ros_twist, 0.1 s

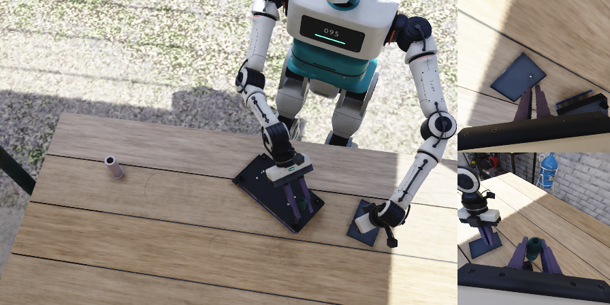R 666 115 247, 47 55 -69, 76 -65 0, 31. L 557 293 57, -16 -24 -96, 78 -63 3, 10. Base. Camera 1207 166 1661, -40 -22 -89, -41 91 -4

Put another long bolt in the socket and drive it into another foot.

right_twist: {linear: {x: 0.000, y: 0.000, z: 0.000}, angular: {x: 0.00, y: 0.00, z: 0.00}}
right_gripper: {position: 0.021}
left_twist: {linear: {x: -0.003, y: 0.011, z: -0.068}, angular: {x: 0.00, y: 0.00, z: 0.00}}
left_gripper: {position: 0.010}
cmd_vel: {linear: {x: 0.000, y: 0.000}, angular: {z: 0.00}}
